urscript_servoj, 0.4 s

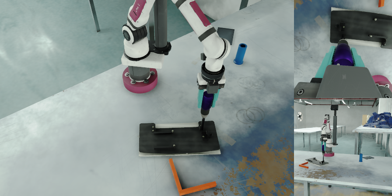R joints -53 23 101 -18 64 22, 243 313 177, 1 1 -100, 24 -97 0, 37. Camera 812 264 857, -63 -18 -76, -21 98 -6
servoj([-0.9184, 0.4072, 1.7650, -0.3212, 1.1231, 0.3811])
rq_move(138)

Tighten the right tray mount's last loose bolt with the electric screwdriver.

servoj([-0.9166, 0.3959, 1.7708, -0.3232, 1.1296, 0.3771])
rq_move(255)
